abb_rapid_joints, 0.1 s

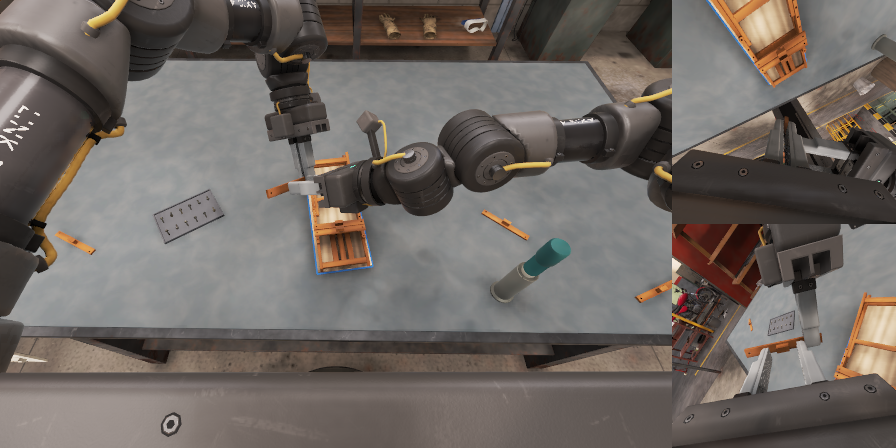R joints 80 28 -97 127 -23 -36 -56, 463 53 226, 37 78 -50, 68 -60 -43, 36. L joints 102 -7 -136 56 -68 76 -66, 505 52 198, -64 -18 -75, -37 -78 50, 4. Torso joints 726. Base. Head 0 58. Camera 119 0 648, 53 0 -85, 0 -100 0
T_ROB_R: MoveAbsJ [80.1,28.0,-96.9,126.5,-22.9,-36.0,-55.8], vmax, fine, tool0;
T_ROB_R: g_MoveTo 35.8;
T_ROB_L: MoveAbsJ [102.3,-6.5,-136.1,56.3,-68.0,76.2,-66.4], vmax, fine, tool0;
T_ROB_L: g_MoveTo 4.4;
Set_torso [726.4];
Set_base [0.0,0.0,0.0];
Set_head [-0.1,58.0];

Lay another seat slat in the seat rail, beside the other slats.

T_ROB_R: MoveAbsJ [79.6,26.8,-96.9,125.7,-22.8,-36.4,-55.9], vmax, fine, tool0;
T_ROB_L: g_MoveTo 0.0;
